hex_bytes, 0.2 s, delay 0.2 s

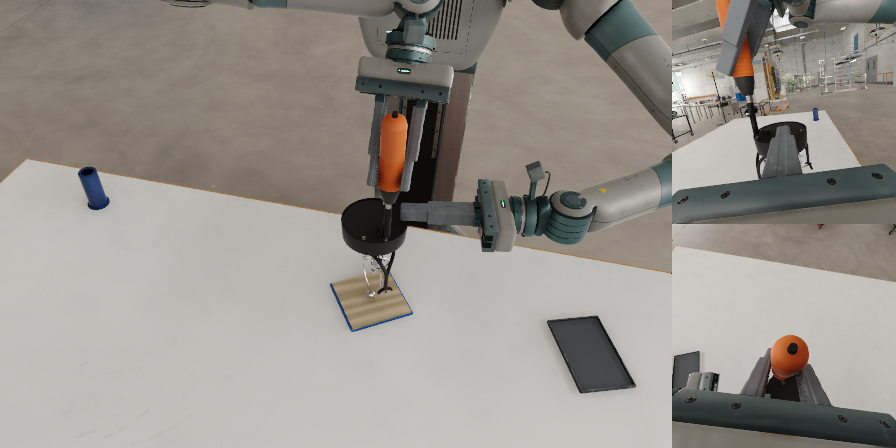R 73 529 657, -15 82 -55, -97 0 26, 36. L 115 649 722, -100 3 9, 9 0 100, 0. Base. Camera 1626, 0 68 73, 100 1 0

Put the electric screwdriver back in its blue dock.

7E69B379179C7C48A5CB08237FA799800800800FFF800800800
